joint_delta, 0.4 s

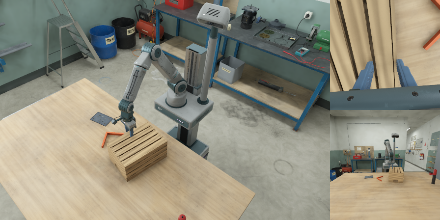R joints 19 28 23 109 -14 46 -157, 536 2 180, 0 1 -100, -18 -98 -1, 42. Torso joints 507. Base. Camera 1187 840 1351, -56 -47 -68, -66 75 2

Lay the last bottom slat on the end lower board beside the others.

R482548481370506579474477 T499
